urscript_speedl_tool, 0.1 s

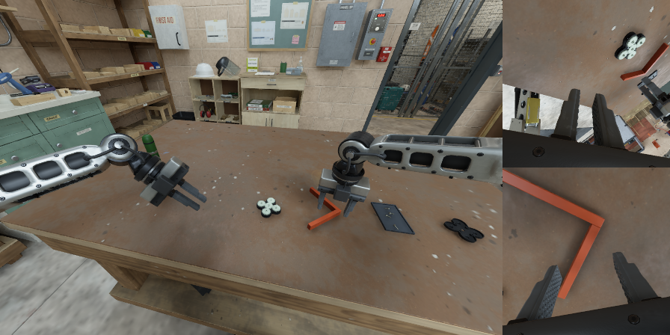R 244 387 341, 4 100 3, 91 -2 -42, 62. L -138 326 309, 70 71 -5, 65 -61 45, 16. Base. Camera 447, 0 57 82, 100 0 0

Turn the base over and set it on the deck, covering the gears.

speedl(in_tool([0.071, 0.214, 0.002, 0.03, 0.03, 0.12]), a=5) # right
rq_move(101) # right
speedl(in_tool([0.000, 0.000, 0.000, 0.00, 0.00, 0.00]), a=5) # left
rq_move(217) # left
set_base([0.000, 0.000, 0.00])
